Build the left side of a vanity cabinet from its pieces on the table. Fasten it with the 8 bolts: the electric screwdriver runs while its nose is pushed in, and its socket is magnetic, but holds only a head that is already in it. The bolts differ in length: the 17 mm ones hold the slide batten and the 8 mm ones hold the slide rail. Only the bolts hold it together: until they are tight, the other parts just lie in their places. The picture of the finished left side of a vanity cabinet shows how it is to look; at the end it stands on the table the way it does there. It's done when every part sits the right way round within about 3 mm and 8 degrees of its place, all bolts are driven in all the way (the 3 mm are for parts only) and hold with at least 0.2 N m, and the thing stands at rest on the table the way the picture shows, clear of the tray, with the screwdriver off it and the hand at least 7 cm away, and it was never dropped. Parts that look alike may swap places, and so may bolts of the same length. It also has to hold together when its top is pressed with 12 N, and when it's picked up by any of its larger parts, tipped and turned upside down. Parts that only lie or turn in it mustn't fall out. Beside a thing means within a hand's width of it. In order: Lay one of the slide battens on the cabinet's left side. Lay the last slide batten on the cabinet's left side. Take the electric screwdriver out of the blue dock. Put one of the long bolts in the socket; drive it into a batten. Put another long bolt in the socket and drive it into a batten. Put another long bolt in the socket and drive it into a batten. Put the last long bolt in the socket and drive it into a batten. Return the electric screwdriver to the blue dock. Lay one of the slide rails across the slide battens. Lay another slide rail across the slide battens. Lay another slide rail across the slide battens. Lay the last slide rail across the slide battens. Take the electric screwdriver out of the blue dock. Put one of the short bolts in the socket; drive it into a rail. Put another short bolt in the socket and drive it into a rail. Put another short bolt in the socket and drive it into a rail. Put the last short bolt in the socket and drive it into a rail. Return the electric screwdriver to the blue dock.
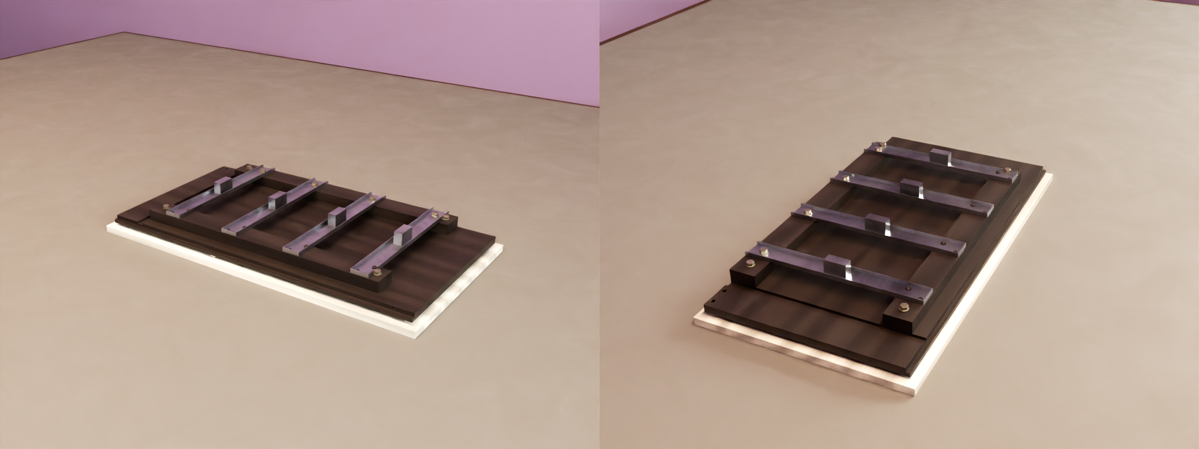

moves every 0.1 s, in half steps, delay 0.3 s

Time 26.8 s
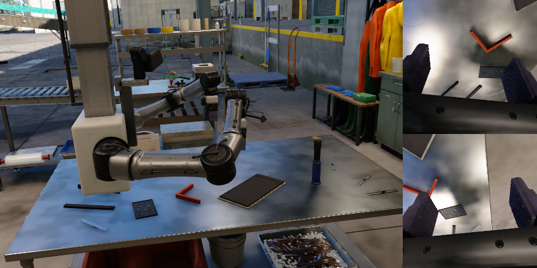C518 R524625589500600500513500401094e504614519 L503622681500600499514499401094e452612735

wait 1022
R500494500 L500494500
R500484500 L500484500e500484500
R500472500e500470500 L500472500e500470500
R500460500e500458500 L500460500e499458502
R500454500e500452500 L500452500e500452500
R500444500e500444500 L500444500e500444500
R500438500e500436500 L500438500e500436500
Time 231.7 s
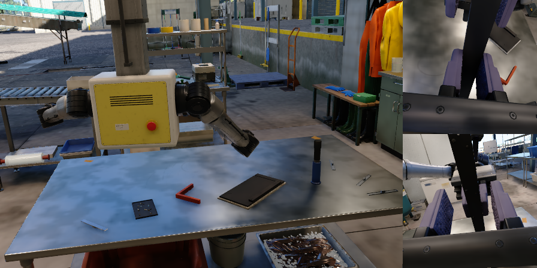C518 R441600709406466502502501600050e539648657 L429611709594534498498498400021e311610682

R478494501
R483496500
R489496500
hold
hold
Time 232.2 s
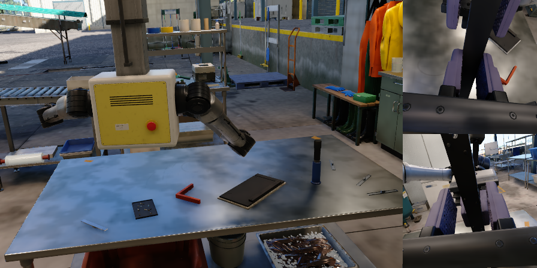C518 R435598710406465502501502600040e535648661 L429611709594534498498498400021e311610682

R500500500500498500460
hold
hold
hold
hold
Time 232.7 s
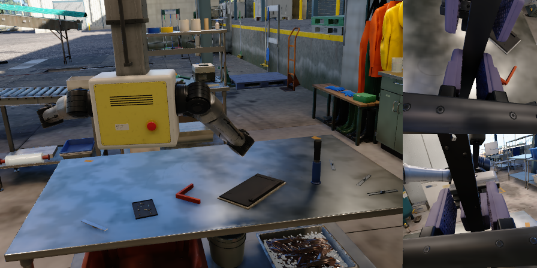C518 R434598710406465501501502600040e534648662 L429611709594534498498498400021e311610682

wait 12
L500500500500500500523
hold
hold
hold
hold
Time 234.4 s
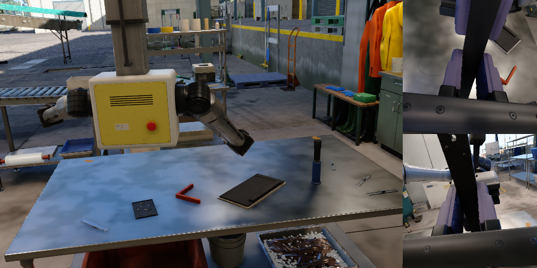C518 R434598710406465501500502600021e534648662 L429611709594534498498497400021e311610682

hold
hold
L492498499
L481494500
R504502499 L466488501
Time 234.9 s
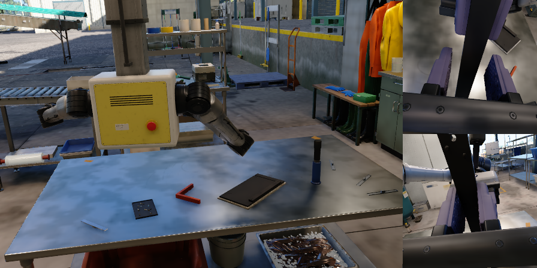C518 R434598710406465501500502600021e534648662 L429611709594534498498498400044e311610682

R511504500 L449482499
R519508500 L436482495
R526512499501502498500 L427484489
R530520492503502491500e536486481 L419486484
R532526486507502481500 L411486482
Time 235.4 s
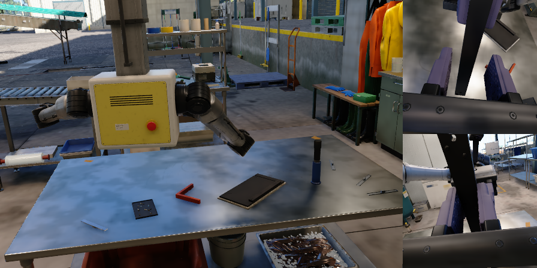C518 R435598710406465501500502600021e535648661 L422608709594534498498498400044e306609677

R534534482511502474500 L407486480e443470421
R533540478515502469500 L407488480
R536542475514502467500 L408488478
R542542472514502465500 L408488478
R543544473514500465500 L412488480
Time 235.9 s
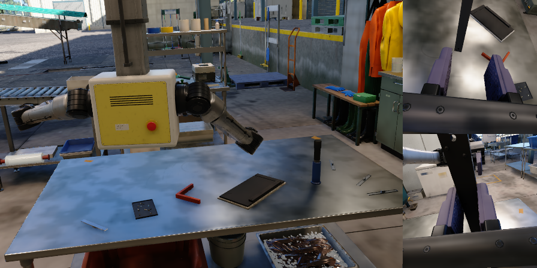C518 R443604707403477502502497600021e546643656 L399604705594533498499498400044e291604659

R541546474514498465500 L417488482
R541546474516498467500e548446472 L435490486
R543548473516498467500 L458494492
R548548472514496465500 L480498495
R549550470513494464500
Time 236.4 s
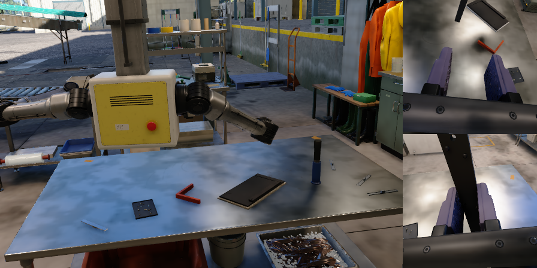C518 R454616700400509502500482598021e561630648 L375600699594533498499498400044e280593637

R549550470514494467500
R551550469514494467500
R554552468513492464500
R556554469513492464500
R556554467512490466500
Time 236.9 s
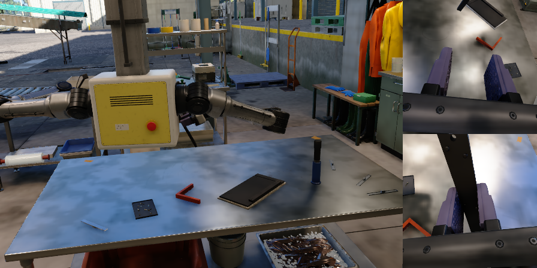C518 R467630692408540502489470595021e572617639 L369599698594533498498498400044e279589632

R557554465510490465500
R557554465510490465500
R559556465510490465500
R561556464510488465500
R562556462507486467500
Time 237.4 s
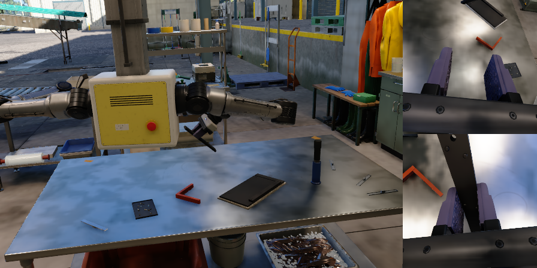C518 R482644683426567501470466589021e578605629 L369600698594533498498498400044e279589632

R564558461507486467500
R566558462508488465500
R569560461506488466500
R570560459504486465500
R571560459504484465500
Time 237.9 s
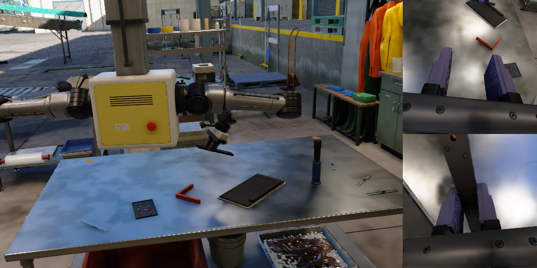C518 R499660673451587501450471582021e581595622 L369600698594533498498498400044e279589632

R571562459504486465500
R569562461503486467500
R564562461500486468500
R550558471500490477500
R530552481501494485500
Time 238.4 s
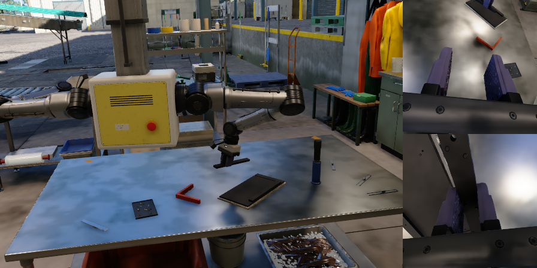C518 R518677662481598501433487573021e582590617 L369600698594533498498498400044e279589632

R513538492
R503524499
R500512500
hold
hold
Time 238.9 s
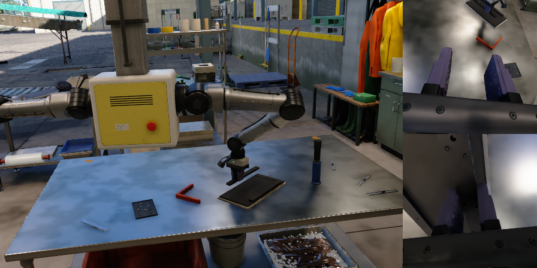C518 R530692655499600500426499567021e581595617 L369600698594533498498498400044e279589632

hold
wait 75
R500502500
R500512500
R498522499498500499500
R496530499
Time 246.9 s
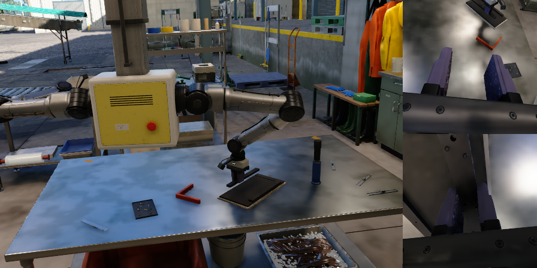C518 R530693655499600500426499567021e581596617 L369600698594533498498498400044e279589632

R496532499
R500526500
R500516500
R500510500
R499506502
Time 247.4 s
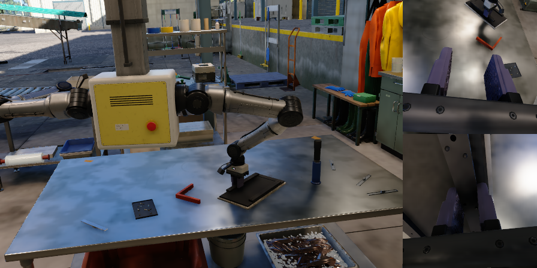C518 R529700655500600499426500567021e580601617 L369600698594533498498498400044e279589632

R499506502
hold
hold
hold
R500504500
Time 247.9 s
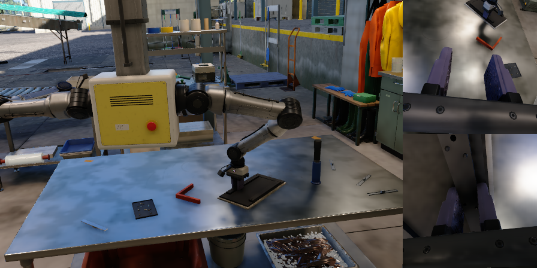C518 R529702655500600499426500567021e580604618 L369600698594533498498498400044e279589632

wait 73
R500504500500500500521
hold
hold
hold
hold
hold
hold
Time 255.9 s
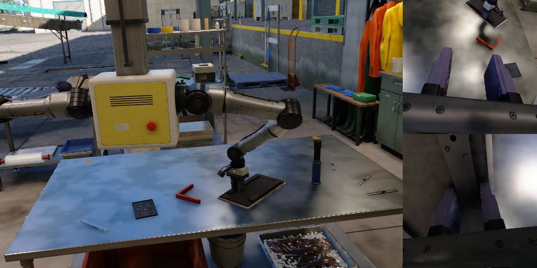C518 R529703655500600500426500567032e580604618 L369600698594533498498498400044e279589632

hold
R500498500
R500494500
R500484500
R500472500
R499462502
R500452500
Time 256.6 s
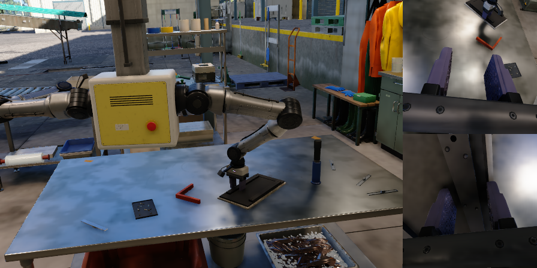C518 R529702655500600500426500567042e580603617 L369600698594533498498498400044e279589632

R500454500
R501466498
R498480499
hold
hold
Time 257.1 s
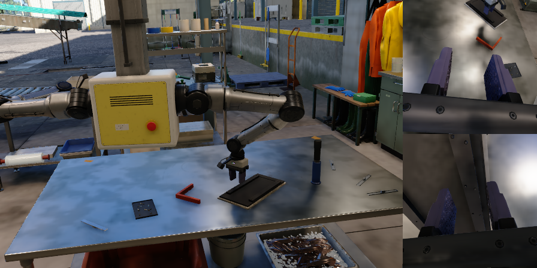C518 R529692655500600500426500567042e581595617 L369600698594533498498498400044e279589632

hold
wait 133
R500494500 L500496500
R500484500 L500486500e500482500
R502474501 L500474500e500468500
R502466501 L499464502e500458500
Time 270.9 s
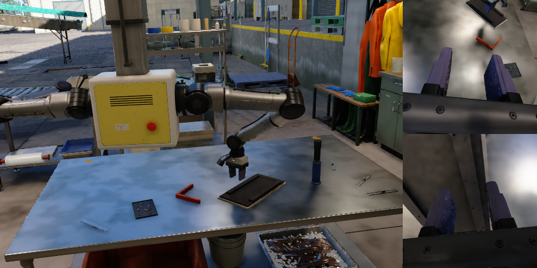C518 R529689655500600500426500567042e582593617 L369600698594533498498498400044e279589632

R500456500 L500456500e500454500
R500446500 L500446500e500444500
R500438500e499440502 L500440500e500438500
R500432500e499432502 L500432500e500432500
R499430502e497430501 L500430500e500430500
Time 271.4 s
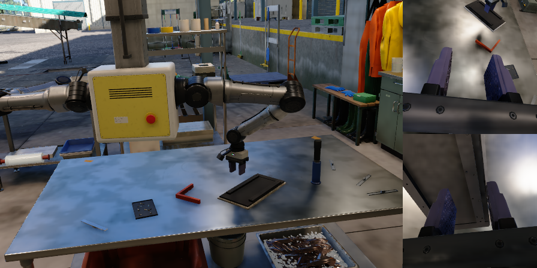C518 R529681655500600500426500567042e582585617 L369591698594533498498498400044e279580632

R500430500e497428501 L500430500e501430498
R500428500e497424503 L500430500e501430498
R499428497e496422505 L500432500e503432499
R499426502e495420507 L500436500e503436499
R499430504 L499446502e503444499
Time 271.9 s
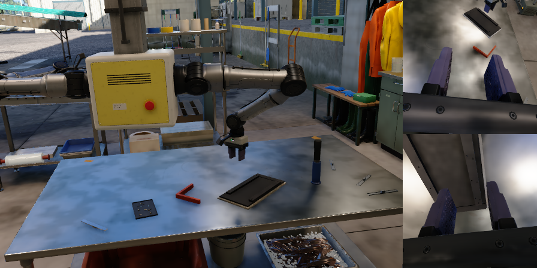C518 R529663655499600500426500567042e582568616 L369573698594533498498498400044e279562632

R497442503 L500456500e502454501
R497462501 L500464500e500466500
R500476500 L500476500
R500486500 L500488500e500488500
hold
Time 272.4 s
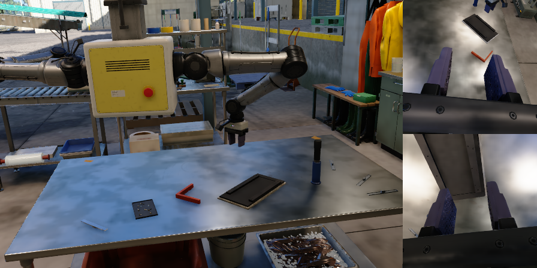C518 R529647655500600499426500567042e582551617 L369557698594533498498498400044e279546632

hold
L500500500
hold
R500500500
hold
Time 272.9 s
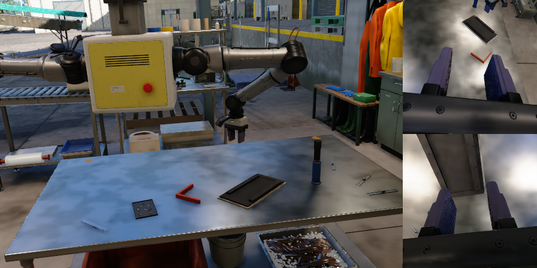C518 R529643655499600500426500567042e582548617 L369554698594533498498498400044e279543632

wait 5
R504498501500502500528
R510494508500506500500
R523490514498512499500
R538486524496524499500
R550480532496532499500
R553478537496534499500
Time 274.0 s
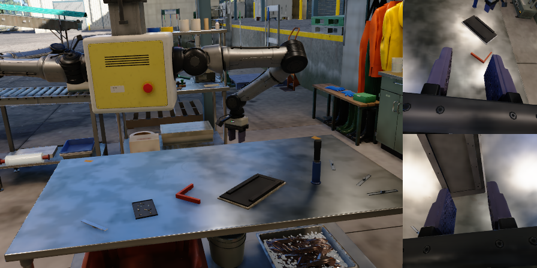C518 R530643655499600500427500568046e582546617 L369554698594533498498498400044e279543632

R553478536496534499500
R551478535496536499500
R552478533496536499500
R549478530497536497500
R547480529497536497500
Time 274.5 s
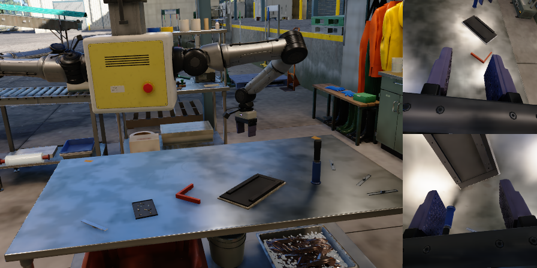C518 R543638664500600496449503586070e582537618 L369554698594533498498498400044e279543632

R545482529497536497500
R545482529495536496500
R544484526495536496500
R540486525497536497500
R538486524497536497500
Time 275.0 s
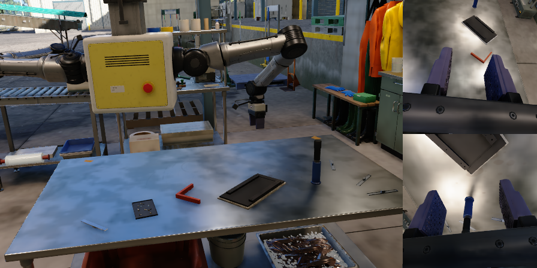C518 R556632672500600493481507598070e581533618 L369554698594533498498498400044e279543632

R536484525497536497500
R534486523495534496500
R533488520496534494500
R531488519496536494500
R529488519496536494500
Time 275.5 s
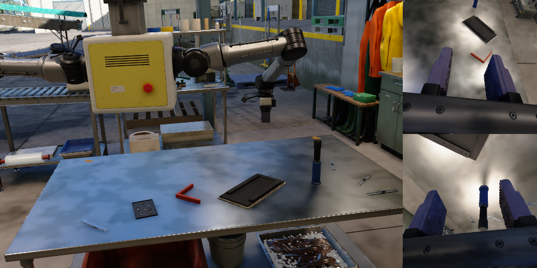C518 R567628679500599489516511598070e582536618 L369554698594533498498498400044e279543632

R526488517496536494500
R526490517496534494500
R524490517498534495500
R522492516498536495500
R523492514496536492500
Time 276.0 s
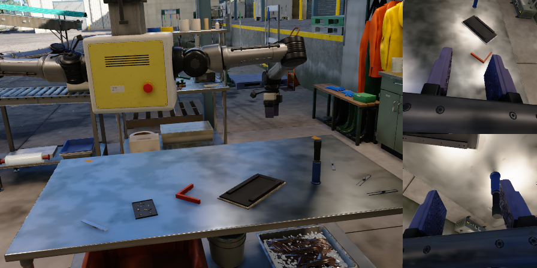C518 R576624685500599485549513586070e582543618 L369554698594533498498498400044e279543632

R519492513494534492500
R517492512496534492500
R516494510496536492500
R514496507496536492500
R514496507496534492500
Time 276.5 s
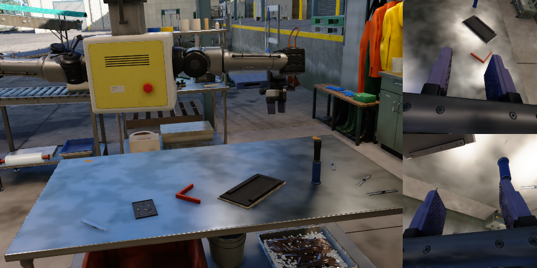C518 R582622689500598482575512565070e582553619 L369554698594533498498498400044e279543632

R513496507496534492500
R509494505496534492500
R507496505496536492500
R505498504494534492500
R504498501494534492500
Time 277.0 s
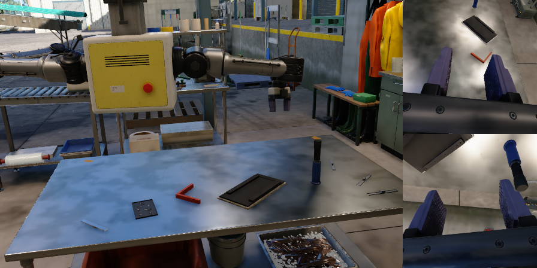C518 R586620691500598478593508536070e581560621 L369554698594533498498498400044e279543632

R502500501496530492500
R502500501498522493500
R502500501499514496500
hold
R500500500
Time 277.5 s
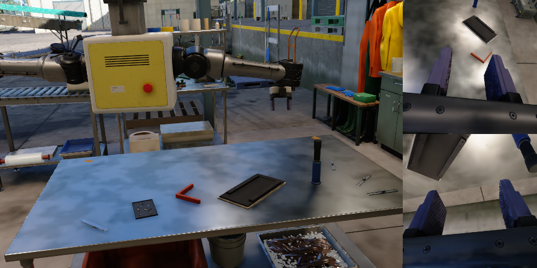C518 R587619691500597475600501504070e580564623 L369554698594533498498498400044e279543632

hold
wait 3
B501499499
B502492492
B503477478
B506462464
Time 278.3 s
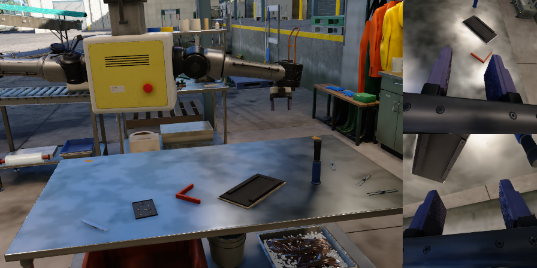C518 R588619692500597474600500498070e580565623 L369554698594533498498498400044e279543632

B509454455
B510454455
B510461462
B507475475
hold
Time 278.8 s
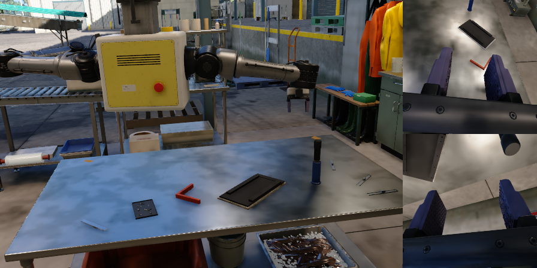C518 R610619678498597475599499488070e595565610 L393554705594533489489498401044e297543649

hold
hold
hold
hold
hold
